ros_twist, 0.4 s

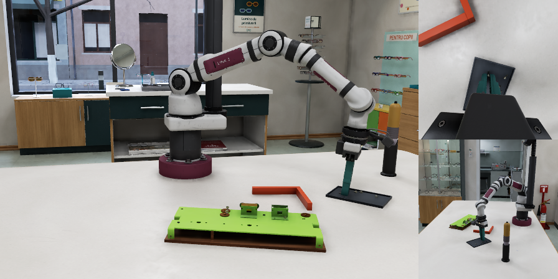R 316 385 16, -6 -7 -100, -78 62 0, 6. Camera 1318 -231 385, -95 22 -20, 23 97 1

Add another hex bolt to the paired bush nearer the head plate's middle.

twist: {linear: {x: 0.006, y: -0.016, z: 0.025}, angular: {x: 0.01, y: 0.04, z: 0.02}}
gripper: {position: 0.000}
